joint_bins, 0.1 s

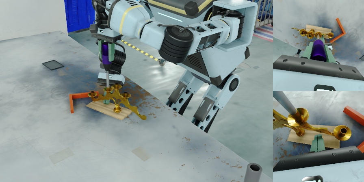R joints 73 27 -70 112 24 -61 37, 504 12 781, 53 48 -69, 67 -74 0, 0. L joints 119 16 -72 90 88 -108 -86, 510 46 1003, 1 0 -100, 34 -94 0, 36. Torso joints 378. Base. Camera 1000 1012 1442, -48 -73 -48, -84 54 1

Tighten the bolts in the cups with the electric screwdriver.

128 128 128 128 128 128 128 12 128 128 128 128 128 128 128 1 128 128 128 128
